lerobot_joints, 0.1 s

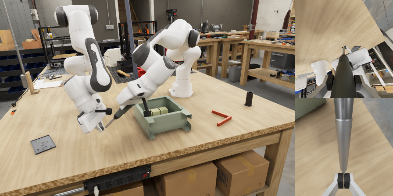R joints 0 14 5 143 70 21 -122, 528 -326 90, 22 37 -90, 87 -50 0, 2. L joints 25 49 19 70 35 61 -126, 602 -199 221, -35 -61 -71, 62 -72 31, 37. Camera 1413 -333 582, -89 26 -37, 30 95 -5
{"right_j1.pos": -0.2, "right_j2.pos": 14.1, "right_j3.pos": 4.7, "right_j4.pos": 143.4, "right_j5.pos": 69.8, "right_j6.pos": 20.8, "right_j7.pos": -121.8, "right_grip.pos": 2, "left_j1.pos": 25.3, "left_j2.pos": 48.9, "left_j3.pos": 18.5, "left_j4.pos": 70.4, "left_j5.pos": 35.4, "left_j6.pos": 61.0, "left_j7.pos": -126.0, "left_grip.pos": 46}

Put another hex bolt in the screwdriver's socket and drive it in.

{"right_j1.pos": -0.2, "right_j2.pos": 14.1, "right_j3.pos": 4.7, "right_j4.pos": 143.4, "right_j5.pos": 69.9, "right_j6.pos": 20.9, "right_j7.pos": -121.8, "right_grip.pos": 0, "left_j1.pos": 25.3, "left_j2.pos": 49.5, "left_j3.pos": 19.3, "left_j4.pos": 70.2, "left_j5.pos": 35.1, "left_j6.pos": 60.3, "left_j7.pos": -129.6, "left_grip.pos": 34}
